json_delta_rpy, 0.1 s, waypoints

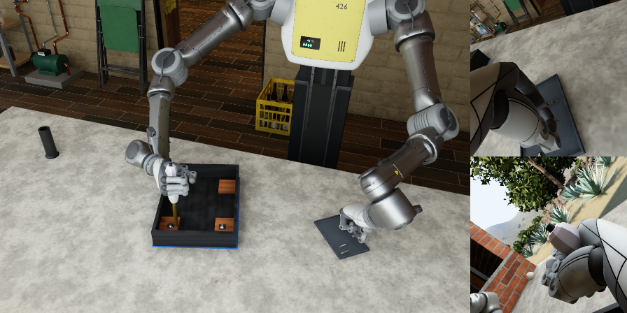R 727 -212 203, -13 99 2, 99 13 4, 0, tips 23 66 114, 22 45 69, 6 44 69, -11 40 64. L 624 206 30, -4 4 -100, 72 70 0, 0, tips 19 -44 122, 20 -57 123, 7 -47 71, -11 -46 62. Base. Camera 1455 127 863, -77 -25 -59, -32 95 0

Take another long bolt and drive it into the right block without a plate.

{"right": {"position": {"x": -0.5, "y": -0.7, "z": -4.1}, "rotation": {"roll": 1.4, "pitch": 0.1, "yaw": 0.2}, "thumb": {"thumb_x": 1.2, "thumb_y": 3.3, "thumb_z": -3.0}, "index": {"index_x": -0.2, "index_y": 6.0, "index_z": -7.0}, "middle": {"middle_x": -0.2, "middle_y": 4.1, "middle_z": -3.9}, "ring": {"ring_x": -0.3, "ring_y": 6.8, "ring_z": -6.4}}, "left": {"position": {"x": 0.4, "y": -0.4, "z": 2.3}, "rotation": {"roll": 0.0, "pitch": 0.0, "yaw": 0.5}, "thumb": {"thumb_x": 0.0, "thumb_y": -3.3, "thumb_z": -1.7}, "index": {"index_x": 1.0, "index_y": 3.5, "index_z": -1.3}, "middle": {"middle_x": -0.1, "middle_y": -0.1, "middle_z": 0.7}, "ring": {"ring_x": 0.0, "ring_y": 0.0, "ring_z": -0.1}}, "base": {"forward": 0.0, "left": 0.8, "turn_left": 0.0}}
